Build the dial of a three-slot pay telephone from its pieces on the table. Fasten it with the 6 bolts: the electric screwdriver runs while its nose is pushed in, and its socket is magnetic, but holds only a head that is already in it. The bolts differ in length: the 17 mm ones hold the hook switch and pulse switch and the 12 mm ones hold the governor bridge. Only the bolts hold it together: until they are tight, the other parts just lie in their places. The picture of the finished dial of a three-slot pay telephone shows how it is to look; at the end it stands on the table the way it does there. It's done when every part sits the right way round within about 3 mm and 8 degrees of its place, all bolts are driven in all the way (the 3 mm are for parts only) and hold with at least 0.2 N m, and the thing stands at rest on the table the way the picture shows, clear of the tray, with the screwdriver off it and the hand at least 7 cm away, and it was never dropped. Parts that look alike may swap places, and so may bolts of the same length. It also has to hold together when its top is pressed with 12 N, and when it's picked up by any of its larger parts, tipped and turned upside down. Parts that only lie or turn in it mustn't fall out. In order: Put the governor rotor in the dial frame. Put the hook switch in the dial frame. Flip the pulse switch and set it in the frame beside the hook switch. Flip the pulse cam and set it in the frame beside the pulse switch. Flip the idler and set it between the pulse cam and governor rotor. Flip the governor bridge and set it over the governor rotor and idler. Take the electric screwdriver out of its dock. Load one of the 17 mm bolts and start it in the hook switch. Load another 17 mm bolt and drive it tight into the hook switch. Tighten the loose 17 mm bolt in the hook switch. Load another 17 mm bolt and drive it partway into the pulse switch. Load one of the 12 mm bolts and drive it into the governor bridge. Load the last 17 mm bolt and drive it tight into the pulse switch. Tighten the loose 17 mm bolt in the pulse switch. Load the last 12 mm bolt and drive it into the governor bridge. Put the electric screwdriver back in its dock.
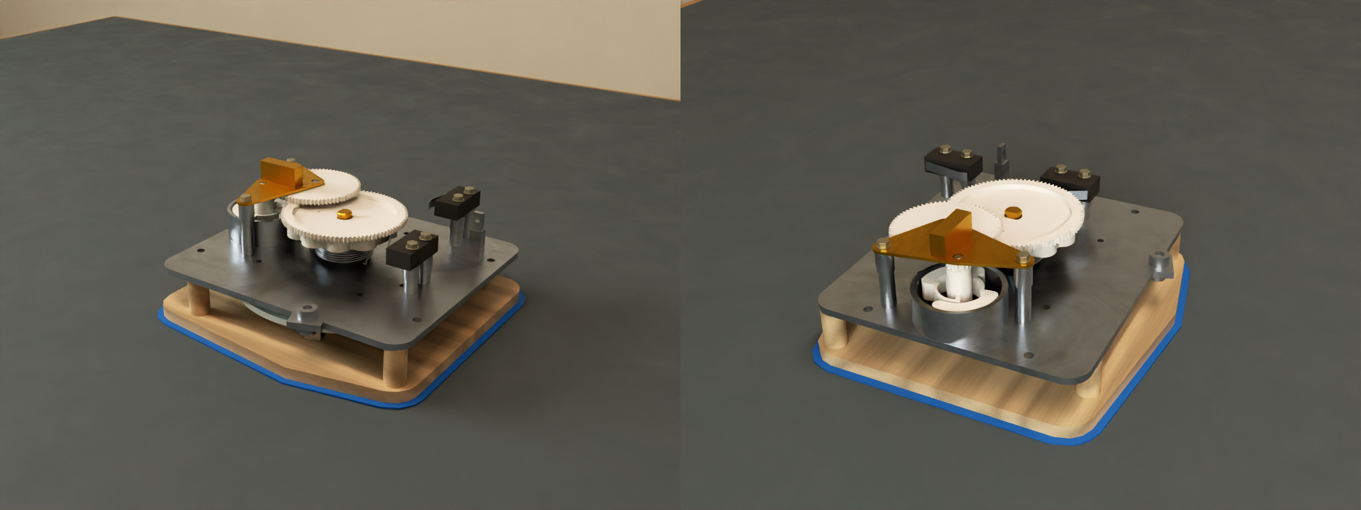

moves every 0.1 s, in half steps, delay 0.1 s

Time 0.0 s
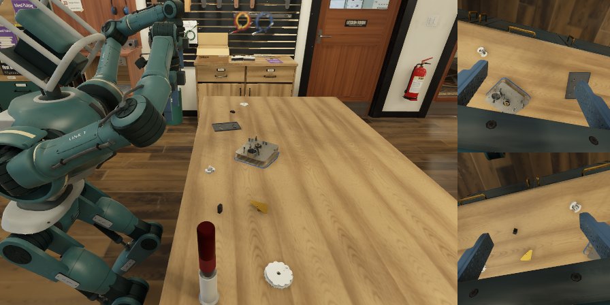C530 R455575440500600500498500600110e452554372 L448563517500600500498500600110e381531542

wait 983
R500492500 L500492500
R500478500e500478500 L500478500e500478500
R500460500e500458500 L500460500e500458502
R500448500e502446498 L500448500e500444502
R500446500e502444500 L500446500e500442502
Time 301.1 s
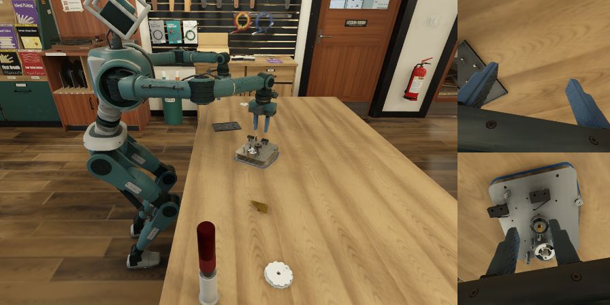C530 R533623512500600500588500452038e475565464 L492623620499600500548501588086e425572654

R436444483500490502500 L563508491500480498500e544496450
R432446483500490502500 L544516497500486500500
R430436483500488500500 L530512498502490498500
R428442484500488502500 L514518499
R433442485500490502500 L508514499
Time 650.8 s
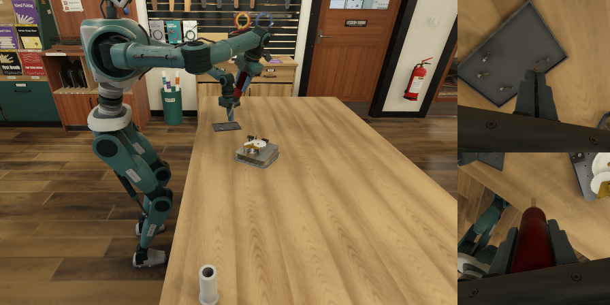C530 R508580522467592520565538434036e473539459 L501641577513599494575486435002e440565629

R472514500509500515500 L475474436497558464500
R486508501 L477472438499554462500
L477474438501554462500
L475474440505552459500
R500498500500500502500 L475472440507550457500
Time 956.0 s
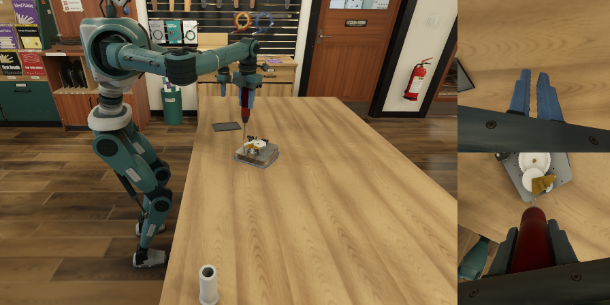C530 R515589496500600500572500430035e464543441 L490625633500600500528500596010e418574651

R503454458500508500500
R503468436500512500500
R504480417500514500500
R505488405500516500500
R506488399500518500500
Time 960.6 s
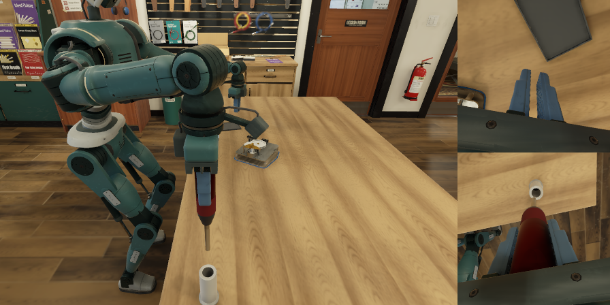C530 R487576340500600501502501400035e423537375 L509625568500600500548500587010e442574603

hold
hold
hold
hold
hold
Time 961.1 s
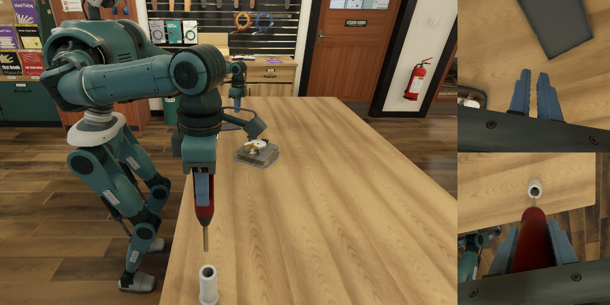C530 R487576340500600500501500400035e422537375 L509625568500600500549500587010e442574602

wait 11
R500498500
R500506500
R502514500
R502526500
R502532500
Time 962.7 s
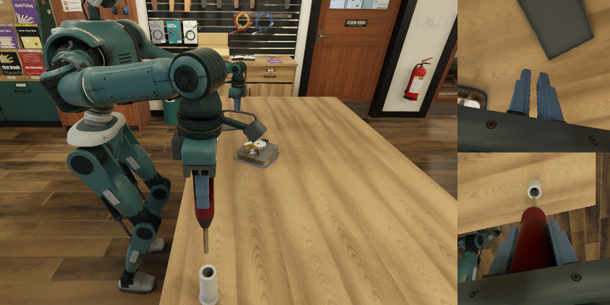C530 R487578340500600500501500400035e422538375 L509625568500600500549500587010e442574602

R500536500
R500532500
R500522500
R500510500
R498502500
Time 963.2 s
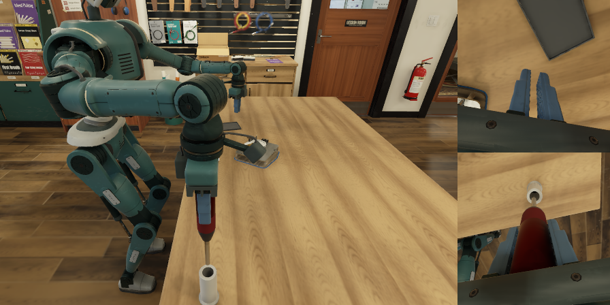C530 R488586340500600500501500400035e421541374 L509625568500600500549500587010e442574602

hold
hold
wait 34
R500498500
R500502500
R500506500
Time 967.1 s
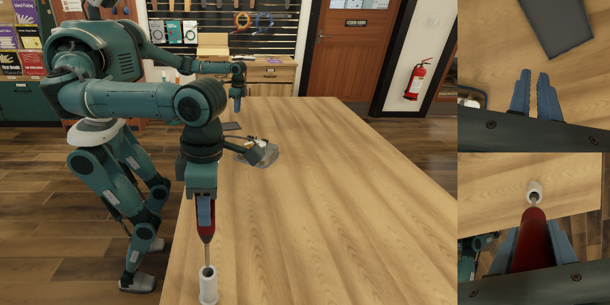C530 R487587340500600500501500400035e421541374 L509625568500600500549500587010e442574602

R498512500
R498518500
R500522500
R500522500
R500524500
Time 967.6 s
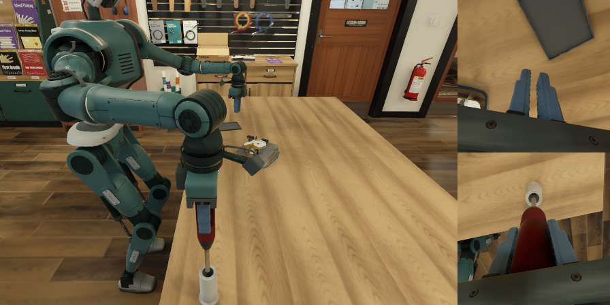C530 R487592340500600500501500400035e421542374 L509625568500600500549500587010e442574602

R500528500
R500532502
R500534502
R500538500
R500542500
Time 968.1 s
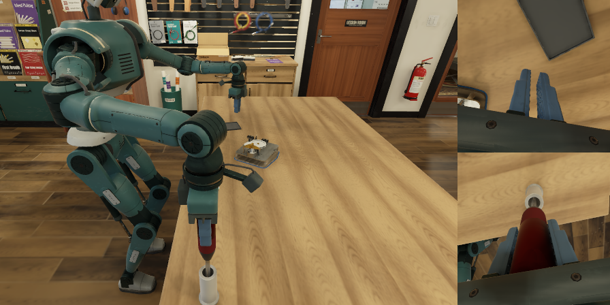C530 R487601340500600500501500400035e420545374 L509625568500600500549500587010e442574602

R498544500
R498540500
R500530500
R500518500
R500506502
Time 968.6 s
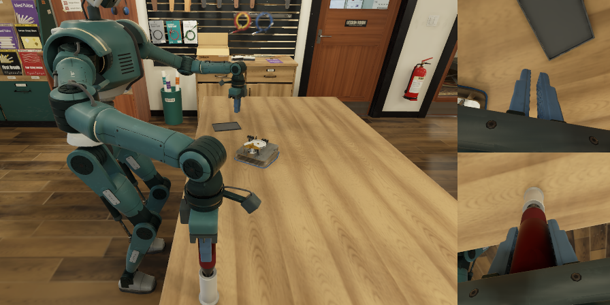C530 R487611340500600500501500400035e421548375 L509625568500600500549500587010e442574602

hold
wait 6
R500498500
R500502500
R500504500
R500506500
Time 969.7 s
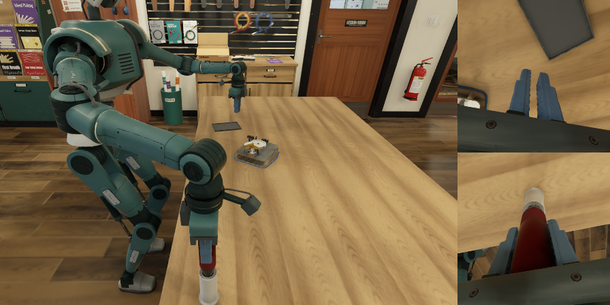C530 R487612340500600500501500400035e421549375 L509625568500600500549500587010e442574602

R500506502
R500506502
R500504500
R500504500
R500506500
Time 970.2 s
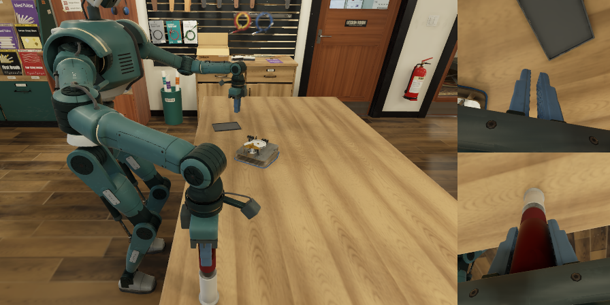C530 R487614340500600500501500400035e422550375 L509625568500600500549500587010e442574602

R500498500
hold
hold
hold
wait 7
R500500500500500500522
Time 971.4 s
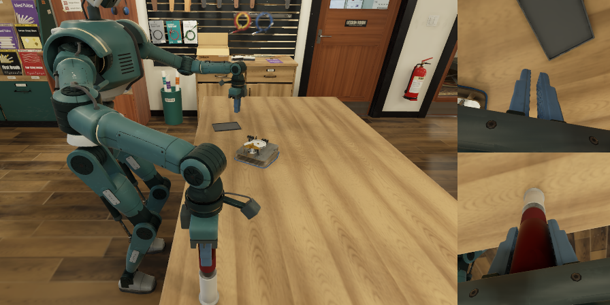C530 R487614340500600500501500400035e422550375 L509625568500600500549500587010e442574602

hold
hold
hold
hold
hold
R500494500
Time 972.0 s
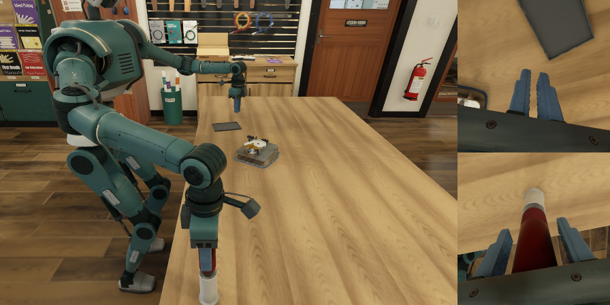C530 R487614340500600500501500400057e422550375 L509625568500600500549500587010e442574602

R500482500
R500464500
R500440502
R500426502
R500420502
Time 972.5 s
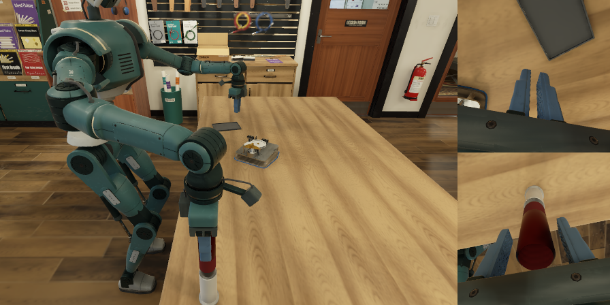C530 R487605340500600500501500400057e421547374 L509625568500600500549500587010e442574602

R500422500500500500500
R500422500
R500430500
R500448500
R500470500
